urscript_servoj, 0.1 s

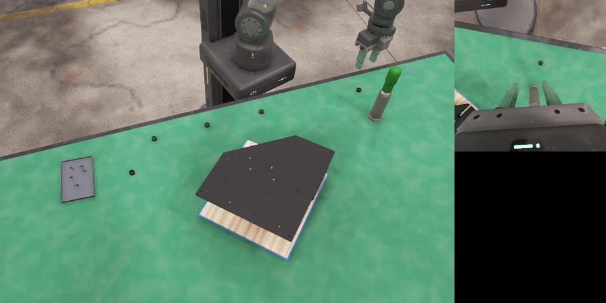R joints -40 20 101 0 59 40, 397 196 168, 0 -2 -100, 0 100 -2, 50. Torso joints 380. Camera 996 -699 1057, -49 31 -81, 53 85 0
servoj([-0.6997, 0.3563, 1.7620, -0.0060, 1.0316, 0.7043])
rq_move(139)
set_torso([0.380])

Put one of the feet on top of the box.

servoj([-0.7502, 0.4519, 1.8083, -0.0037, 0.8860, 0.7558])
